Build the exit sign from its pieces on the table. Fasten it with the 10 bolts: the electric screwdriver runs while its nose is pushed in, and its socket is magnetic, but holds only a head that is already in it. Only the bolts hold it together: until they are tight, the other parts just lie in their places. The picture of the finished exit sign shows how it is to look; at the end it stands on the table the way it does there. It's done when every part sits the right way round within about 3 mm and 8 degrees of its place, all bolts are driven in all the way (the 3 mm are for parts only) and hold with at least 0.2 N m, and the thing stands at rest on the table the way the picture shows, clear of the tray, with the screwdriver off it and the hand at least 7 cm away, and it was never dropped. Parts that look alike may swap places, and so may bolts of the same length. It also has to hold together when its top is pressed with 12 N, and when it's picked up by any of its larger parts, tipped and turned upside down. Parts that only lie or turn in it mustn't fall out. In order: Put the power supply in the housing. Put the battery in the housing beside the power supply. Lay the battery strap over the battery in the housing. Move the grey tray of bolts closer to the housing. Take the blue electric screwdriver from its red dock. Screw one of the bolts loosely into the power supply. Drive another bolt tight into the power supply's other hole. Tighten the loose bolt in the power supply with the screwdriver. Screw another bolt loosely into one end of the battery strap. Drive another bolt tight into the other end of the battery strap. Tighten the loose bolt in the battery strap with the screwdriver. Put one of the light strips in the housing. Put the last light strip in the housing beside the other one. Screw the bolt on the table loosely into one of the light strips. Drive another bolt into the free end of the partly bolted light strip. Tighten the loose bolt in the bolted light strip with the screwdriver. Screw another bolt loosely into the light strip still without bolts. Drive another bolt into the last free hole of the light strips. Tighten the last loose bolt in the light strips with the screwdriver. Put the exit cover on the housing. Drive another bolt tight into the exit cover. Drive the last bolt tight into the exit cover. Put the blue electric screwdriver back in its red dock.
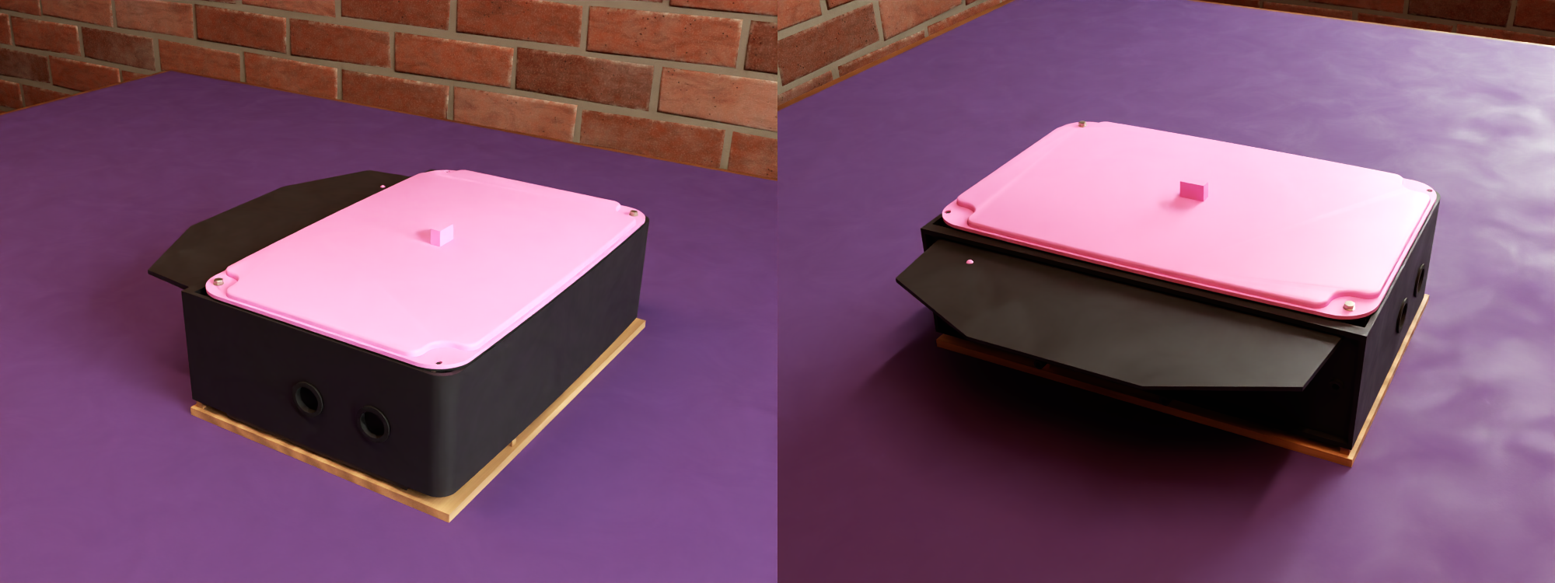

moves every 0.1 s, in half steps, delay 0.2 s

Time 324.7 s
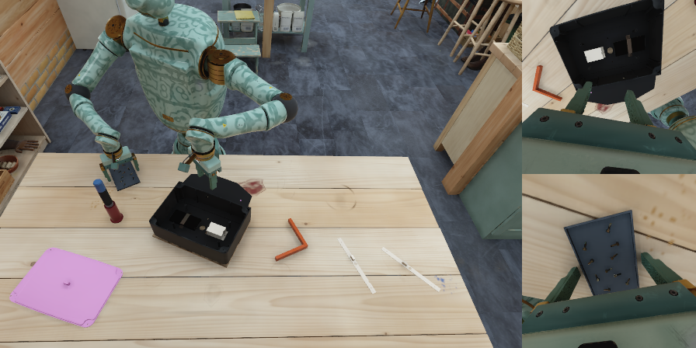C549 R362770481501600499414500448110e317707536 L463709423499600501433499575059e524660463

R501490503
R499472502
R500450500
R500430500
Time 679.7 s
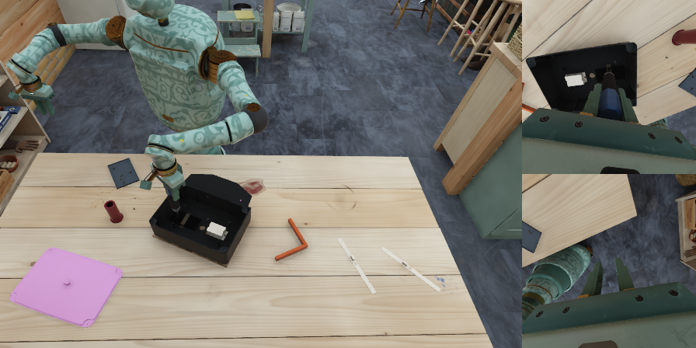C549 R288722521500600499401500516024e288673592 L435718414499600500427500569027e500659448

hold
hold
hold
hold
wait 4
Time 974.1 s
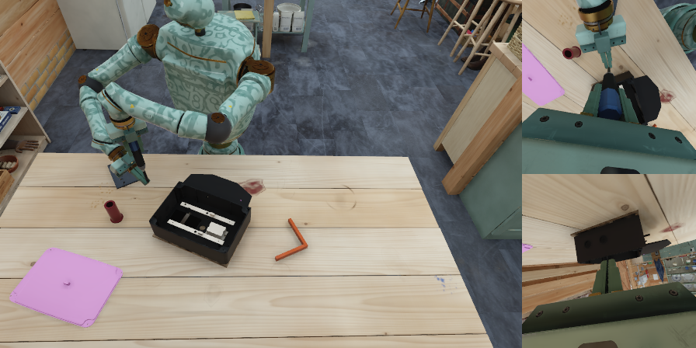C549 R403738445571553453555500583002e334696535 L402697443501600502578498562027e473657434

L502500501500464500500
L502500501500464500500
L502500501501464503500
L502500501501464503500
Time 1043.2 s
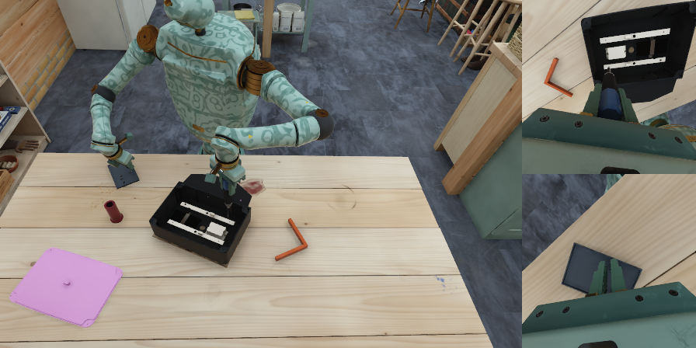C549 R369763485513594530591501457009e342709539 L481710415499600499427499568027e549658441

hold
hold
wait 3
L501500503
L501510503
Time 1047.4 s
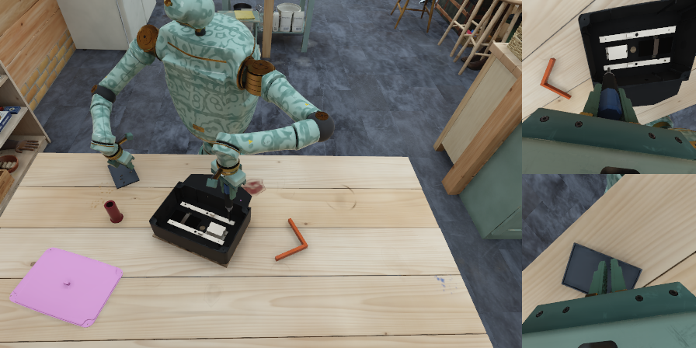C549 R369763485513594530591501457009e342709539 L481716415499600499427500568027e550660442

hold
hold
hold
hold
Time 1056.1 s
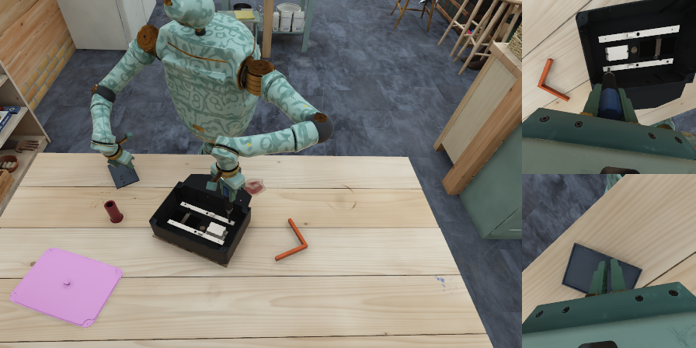C549 R369763485513594530591501457009e342709539 L481720416499600499427500568027e550662441

L502494501
L502494501
hold
hold
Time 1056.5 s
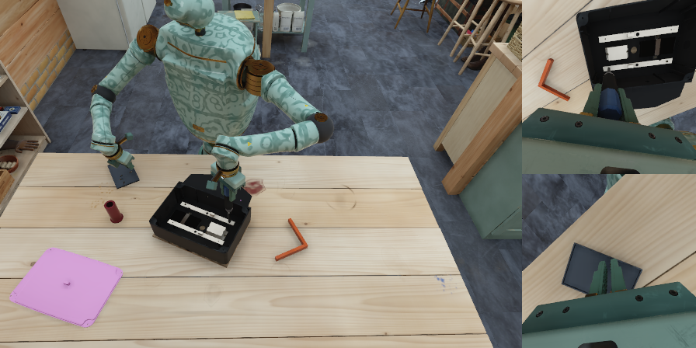C549 R369763485513594530590501457009e342709539 L481719416499600499427500568027e550661442

hold
hold
hold
hold
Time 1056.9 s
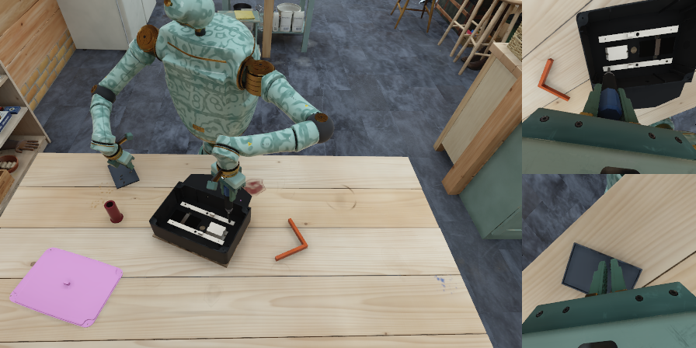C549 R369763485513594530591501457009e342709539 L481719416499600499427500568027e550661442

hold
hold
hold
hold
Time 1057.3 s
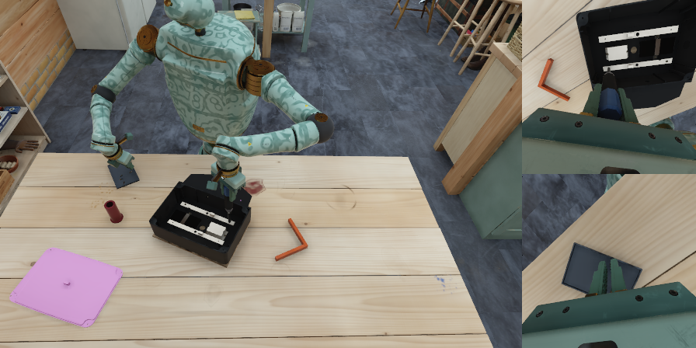C549 R369763485513594530591501457009e342709539 L481719416499600499427500568027e550661442

hold
hold
hold
hold
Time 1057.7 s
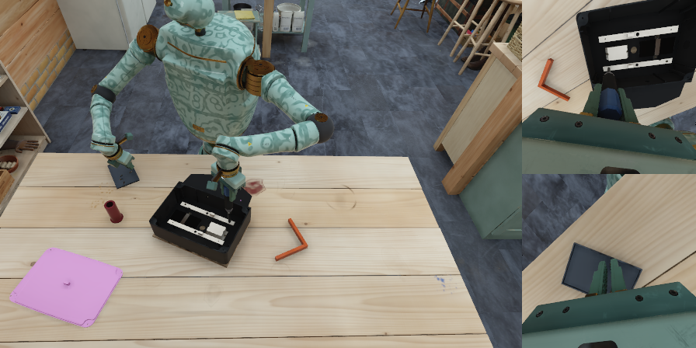C549 R369763485513594530591501457009e342709539 L481719416499600499427500568027e550661442

hold
hold
L501492503
L501484503
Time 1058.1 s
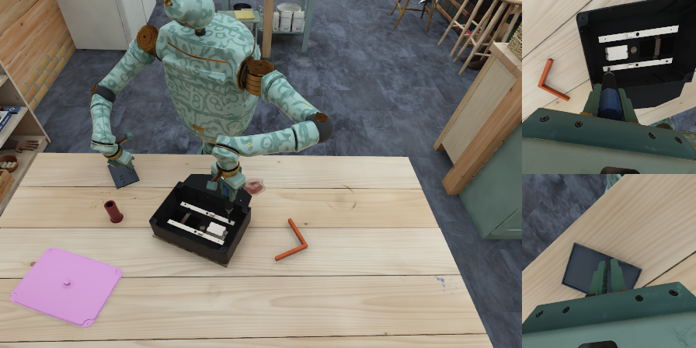C549 R369763485513594530591501457009e342709539 L481719416499600499427500568027e550661442

L493476505
L462478519
L430482530
L411488536
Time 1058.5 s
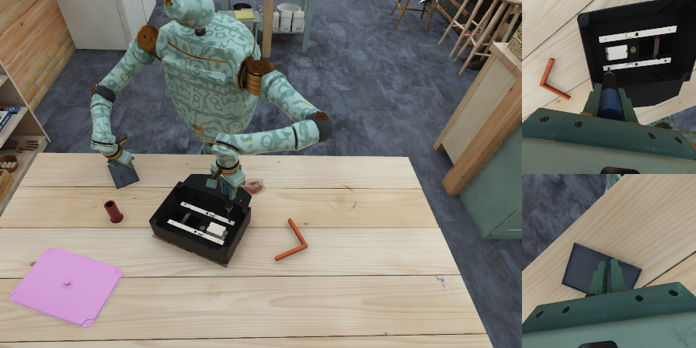C549 R370763485513594530591501458009e342709539 L480716416499600499427500568027e547660440

L403494539
L405496540
L404498542
L404498542
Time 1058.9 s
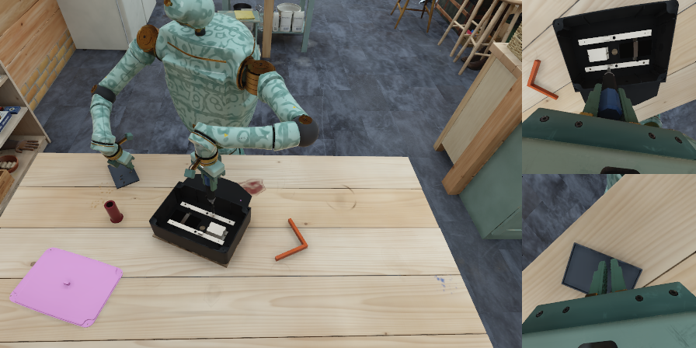C549 R369763485513594530591501458009e342709539 L458714426500600499427501568027e530658431

L407498539
L435506528500500500500
L466512515
L488508505
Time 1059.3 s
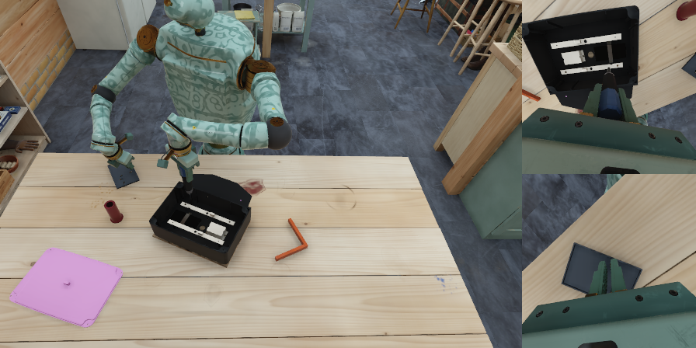C549 R369763485513594530591501458009e342709539 L439715434500600499427501568027e511656428

L497502501
hold
hold
hold
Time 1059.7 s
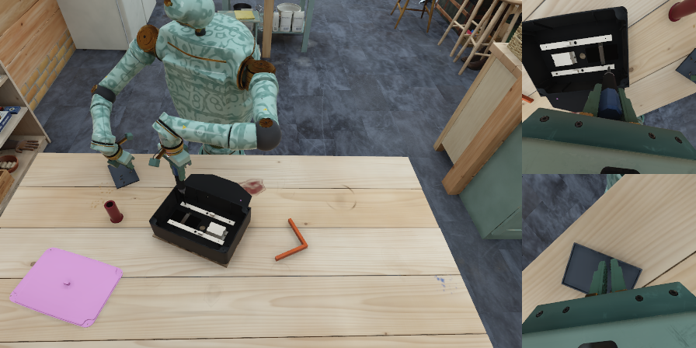C549 R369763485513594530591501458009e342709539 L437717434500600499427501568027e509657428

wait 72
L502498501
L502504501
L501508503
L500508500
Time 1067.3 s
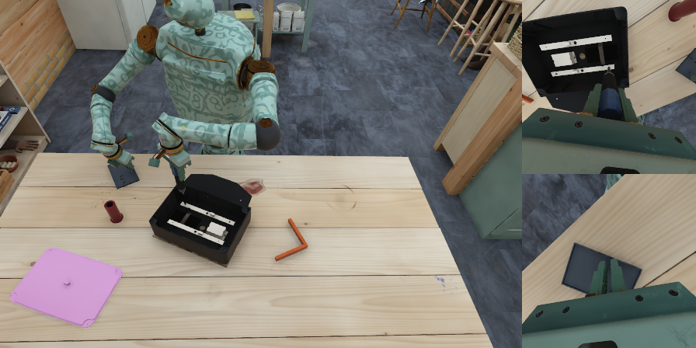C549 R369763485513594530591501457009e342709539 L437717434500600499427501568027e509658428

L500508500
L500510500
L500510500
L500508500
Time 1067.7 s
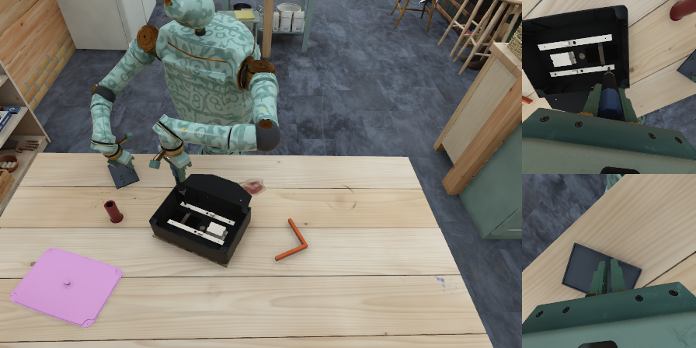C549 R369763485513594530591501457009e342709539 L437719434500600499427501568027e509659428

hold
L504506502503500499500
hold
L500508500
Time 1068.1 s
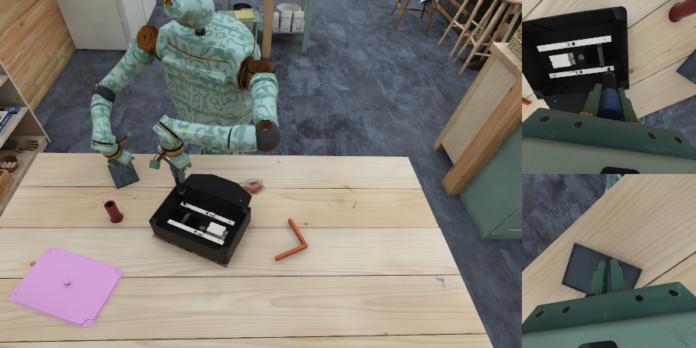C549 R369763485513594530591501457009e342709539 L437719434499600499427500568027e509659428

hold
L503508504
L502510501
hold
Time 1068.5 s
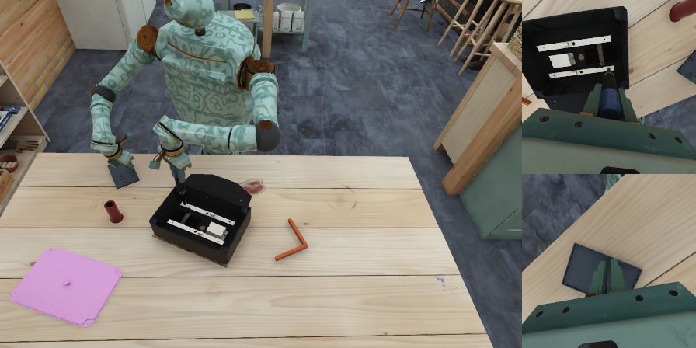C549 R369763485513594530591501457009e342709539 L437719434500600500427500568027e509659428

L500498500
L503498499
hold
hold
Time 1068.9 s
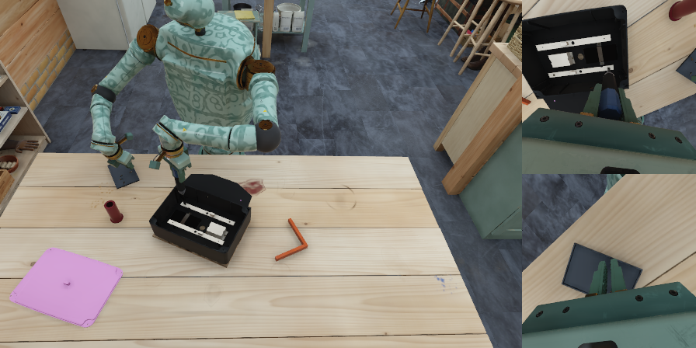C549 R369763485513594530591501457009e342709539 L437719434500600500427500568027e509658428

hold
L502500501500500500500
hold
hold
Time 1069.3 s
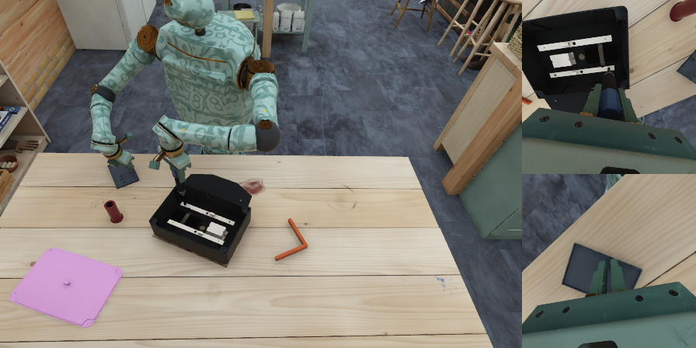C549 R369763485513594530591501457009e342709539 L437719434500600499427500568027e509659428

hold
hold
hold
hold
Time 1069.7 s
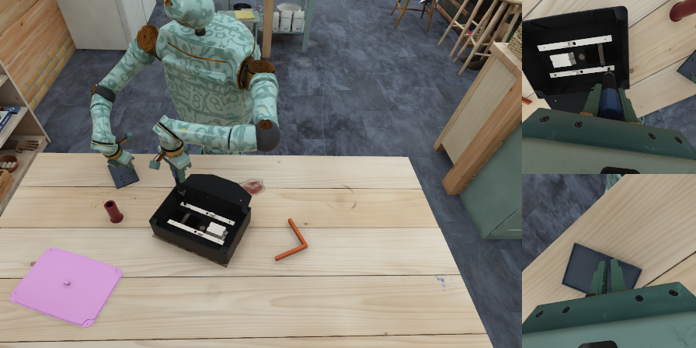C549 R369763485513594530591501457009e342709539 L437719434500600499427500568027e509659428

L501496503
L499490502
L499488502
hold
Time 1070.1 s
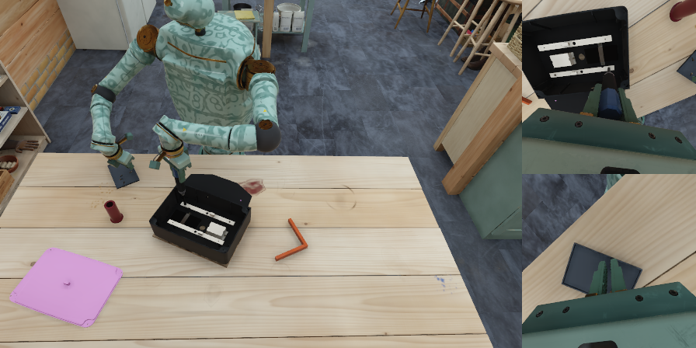C549 R369763485513594530591501457009e342709539 L437719434500600499427500568027e509658428

hold
hold
hold
hold
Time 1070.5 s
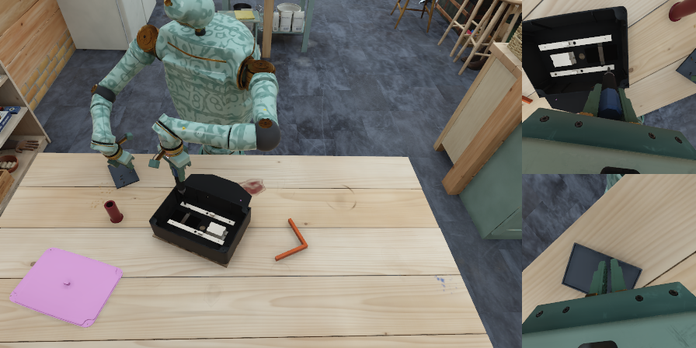C549 R369763485513594530591501457009e342709539 L437718434500600499427500568027e509658428

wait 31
L500498500
L501500498
L502504501
L502506501
L500506500
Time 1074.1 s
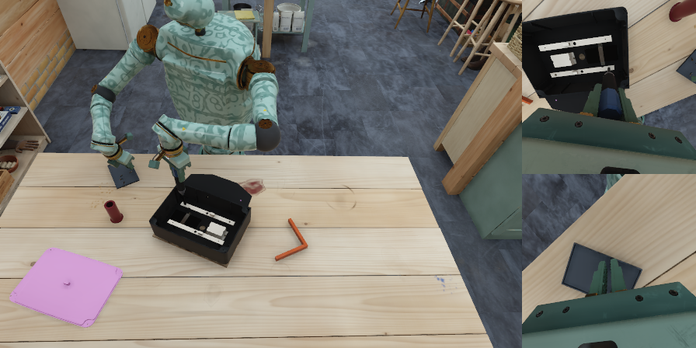C549 R369763485513594530591501457009e342709539 L437718434500600499427500568027e509658428

L500506500
L502508501
hold
hold
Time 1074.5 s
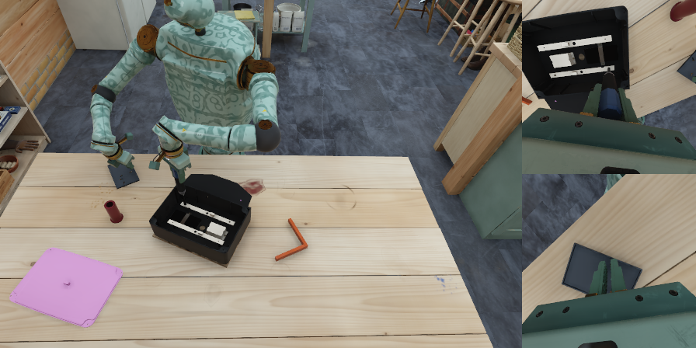C549 R369763485513594530591501457009e342709539 L437719434500600499427500568027e509659428

L501504503
hold
hold
hold
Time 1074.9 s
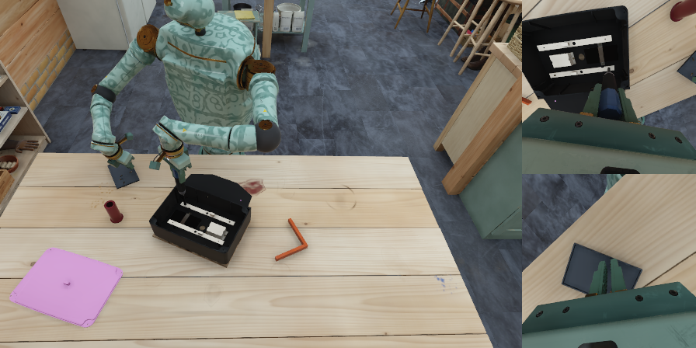C549 R369763485513594530591501457009e342709539 L437719434500600499427500568027e509659428

L502504501
hold
hold
hold
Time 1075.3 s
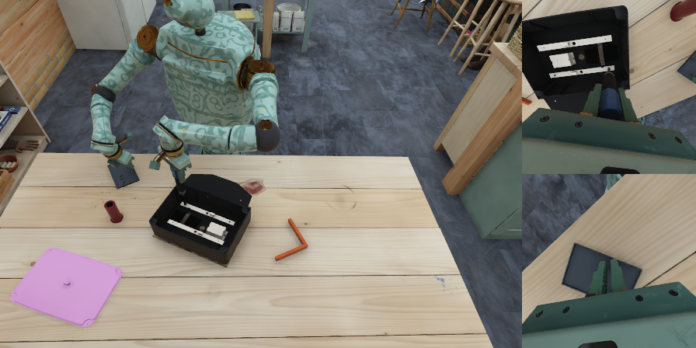C549 R369763485513594530591501457009e342709539 L437719434500600499427500568027e509659428

hold
L501506503
hold
hold
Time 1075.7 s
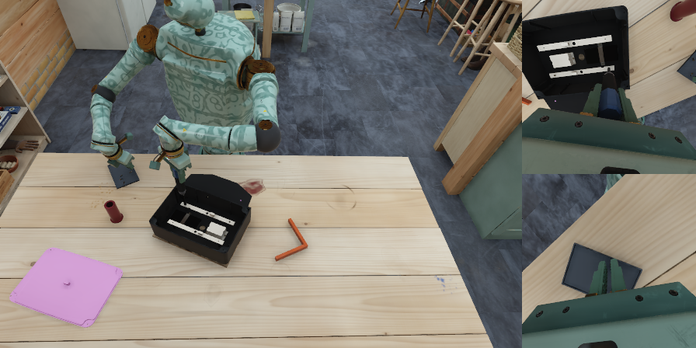C549 R369763485513594530591501457009e342709539 L437720434500600499427500568027e509659428

L502506501
L502508501
hold
hold
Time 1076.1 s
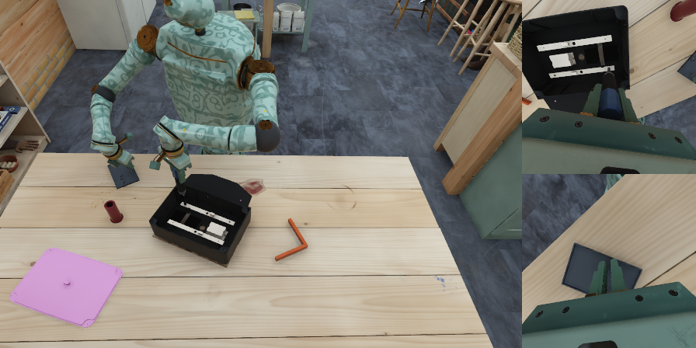C549 R369763485513594530591501457009e342709539 L437720434500600499427500568027e509659428

L502508501
hold
hold
hold
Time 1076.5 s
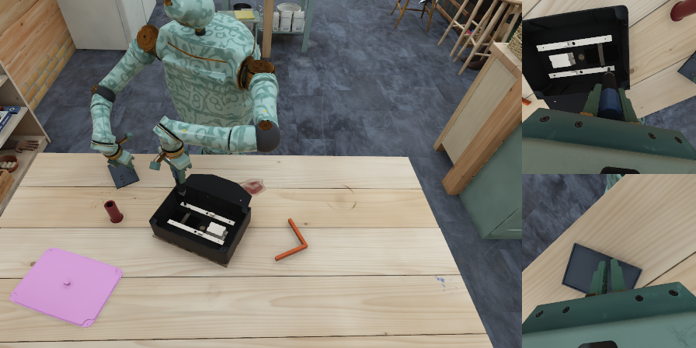C549 R369763485513594530591501457009e342709539 L437720434500600499426500567027e509659428

hold
hold
hold
hold
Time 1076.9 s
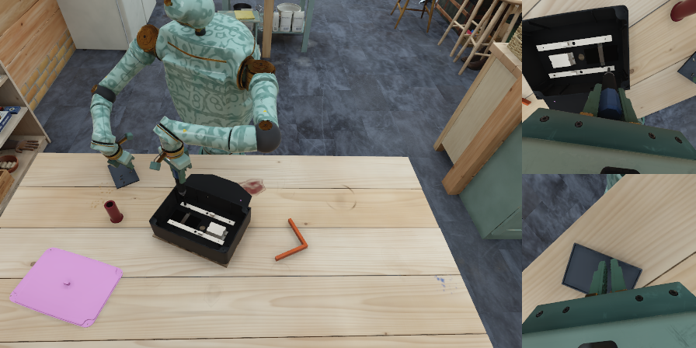C549 R369763485513594530591501457009e342709539 L437720434500600499427500568027e509659428

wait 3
L500502500
L500496500
L502494501
L501494503
hold
hold
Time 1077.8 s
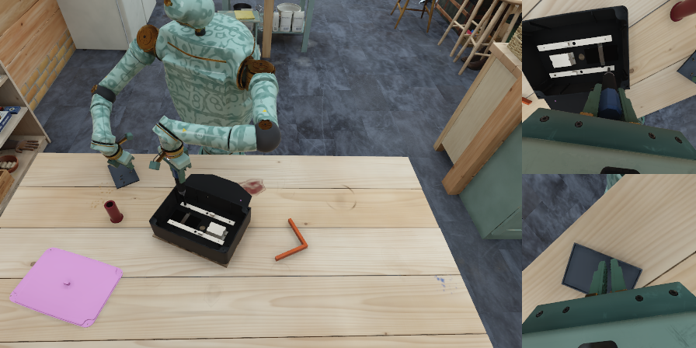C549 R369763485513594530590501457009e342709539 L437719434500600499427500568027e509659428

hold
hold
hold
hold
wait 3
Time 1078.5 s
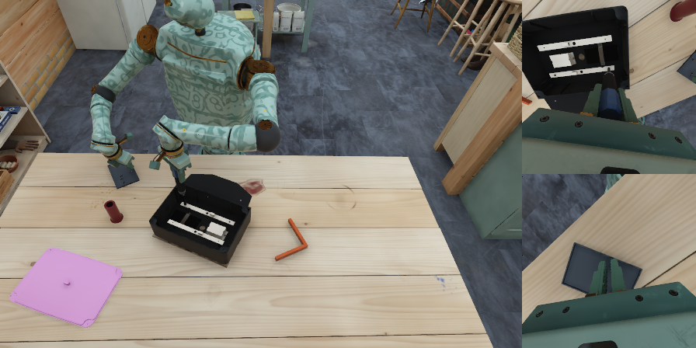C549 R369763485513594530591501457009e342709539 L437719434500600499427500568027e509658428

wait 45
R501506503
R501514503500498500500
R501518503
R501520503
R501516503
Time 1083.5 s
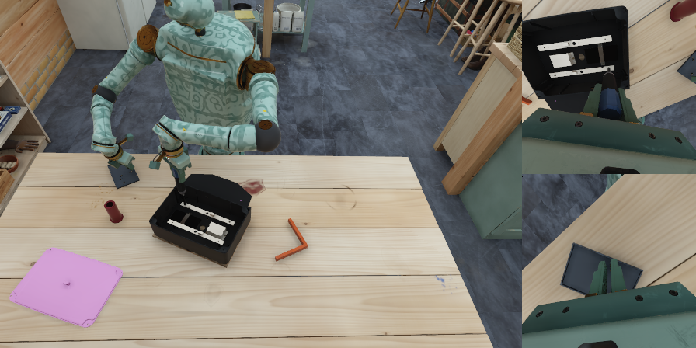C549 R369765485513594531591501458009e343710539 L437719434500600499427500568027e509658428

R502510501
hold
hold
R500498500500500500503
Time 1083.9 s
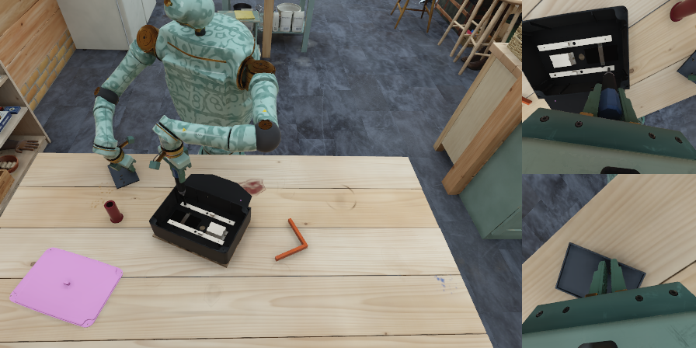C549 R370768486513594531591501458009e344712539 L437719434500600499427500568027e509658428

R500500500500500500503
R502500501500500500497
hold
hold
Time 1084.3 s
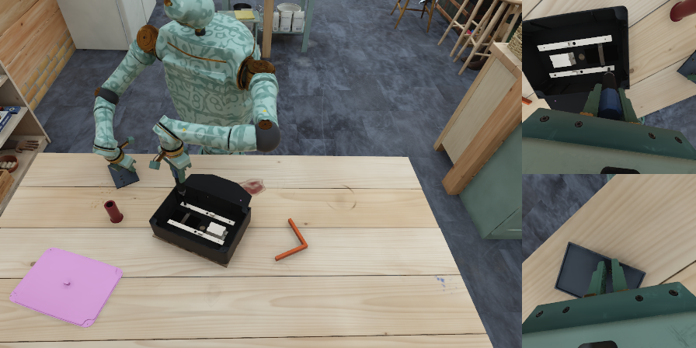C549 R370769485513594531591501458007e344712539 L437719434500600499427500568027e509658428

R498498499
R497498496
R498500495
R497500492500500500503
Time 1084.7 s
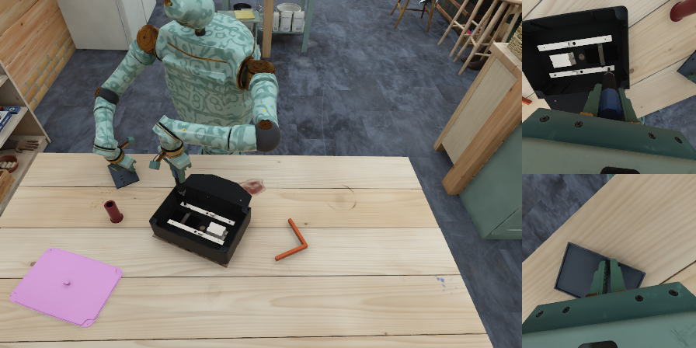C549 R369768485513594531591501458007e344712539 L437719434500600499427500568027e509658428

R498500495500500500503
R498502499497500501497
R499504502
R500502504500500500500
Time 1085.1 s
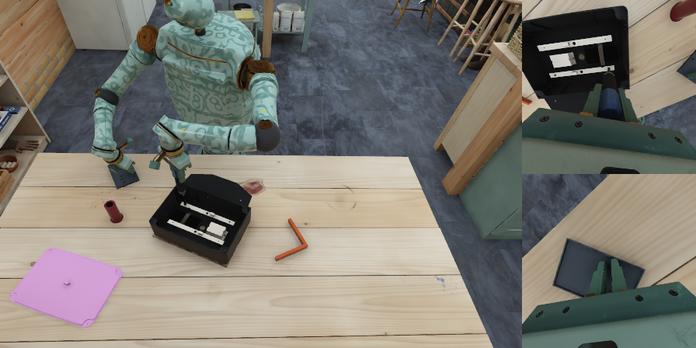C549 R369769484513594531591501458010e345712538 L437719434500600499427500568027e509658428

hold
hold
R499502502500500500497
hold
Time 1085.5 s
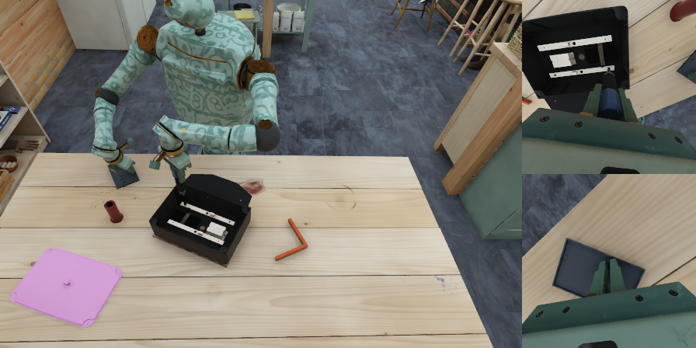C549 R369769484513594530591501458007e345712538 L437719434500600499427500568027e509658428

hold
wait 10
R501502503502500501505
hold
R501500503500500500500
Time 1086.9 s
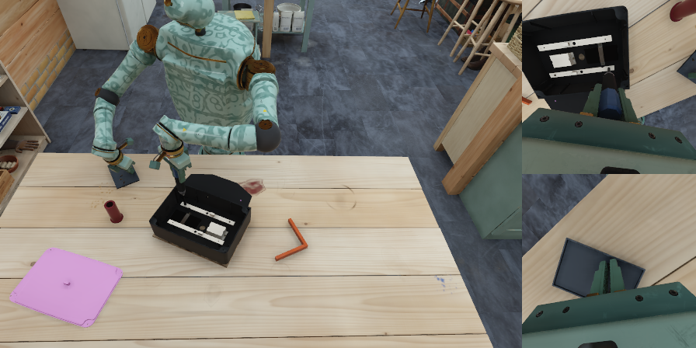C549 R369769484513594530591501458006e345712538 L437719434500600499427500568027e509658428

R501496503
R501488503
R502478501
R500474500
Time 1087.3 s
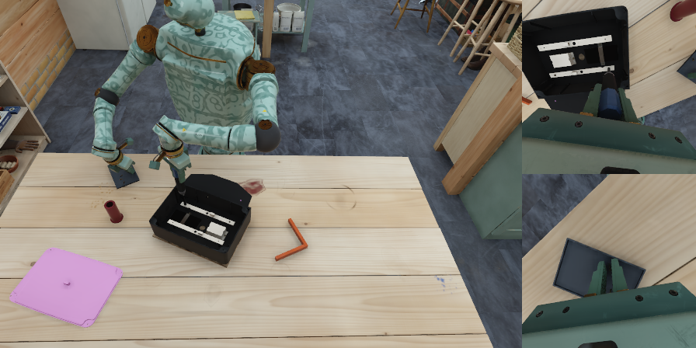C549 R369768484513594531591501458011e344711538 L437719434500600499427500568027e509658428

R500476500500500500503
R500484500
R500492500500500500496
hold
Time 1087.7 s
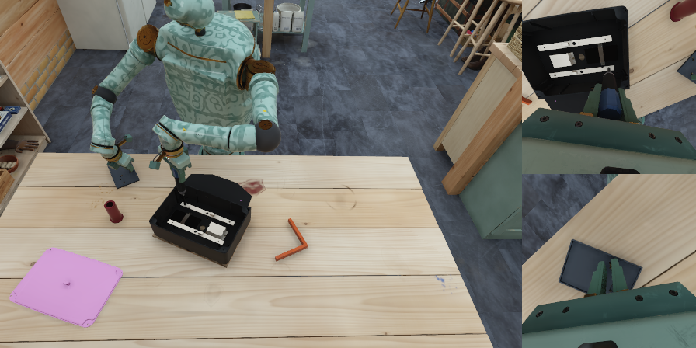C549 R369763484513594530591501458014e342709537 L437719434500600499427500568027e509658428

hold
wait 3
R501498503500500500503
R501498503500500500503
R499500502500500500497
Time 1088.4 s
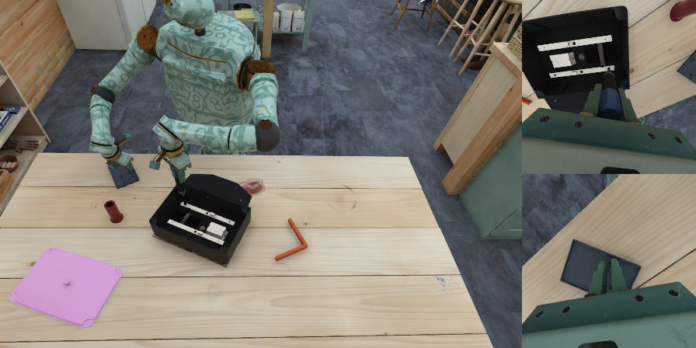C549 R369763484513594531591501458010e342708537 L437719434500600499427500568027e509658428

R500500500
hold
hold
hold
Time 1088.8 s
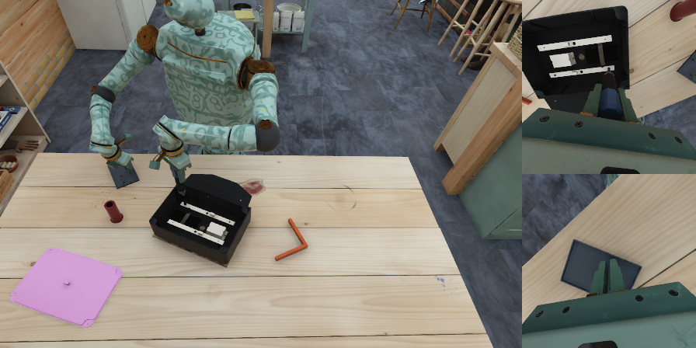C549 R369763484513594531591501458007e342708537 L437719434500600499427500568027e509658428

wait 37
R501500503
R504506506500496500500
R505514509500494500500
R505518509
R504518506500498500500
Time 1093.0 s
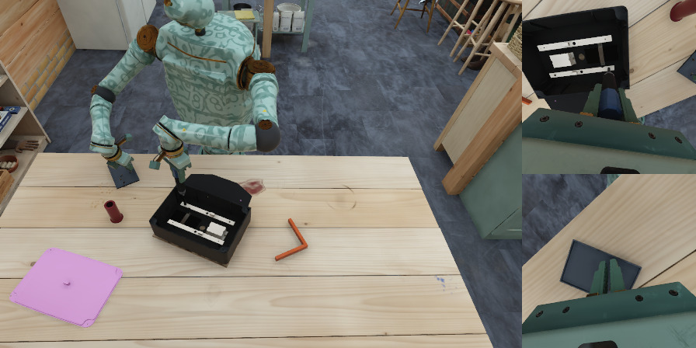C549 R369765485512594531592501461007e343710538 L437719434500600499427500568027e509658428

R503514504
R502508501
hold
hold
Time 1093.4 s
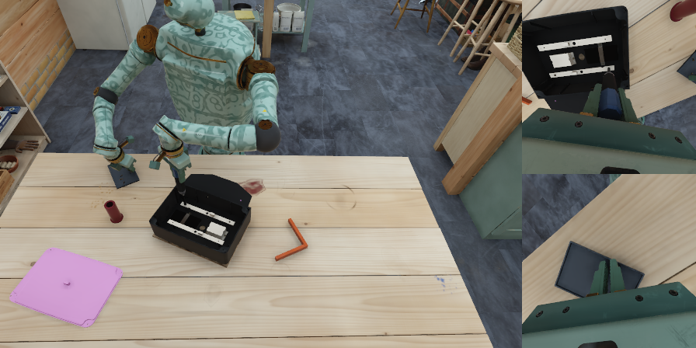C549 R370768485512594531592501461007e344711539 L437719434500600499427500568027e509658428

R499500502497500501503
R499500502499500502503
R500498500500500500500
R501498498
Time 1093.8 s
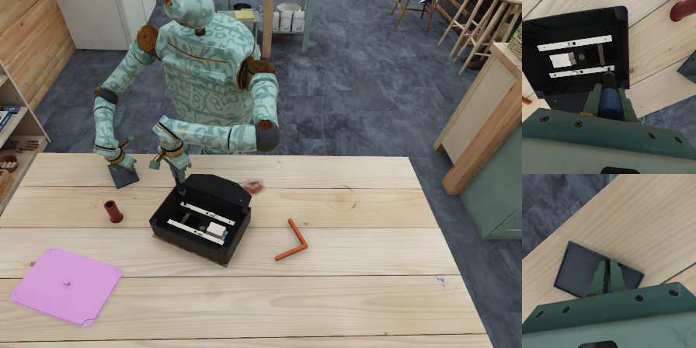C549 R370768485512594531592501461009e344711539 L437719434500600499427500568027e509658428

R500500496
R498500495
R498498495500500500503
R499500497500500500503
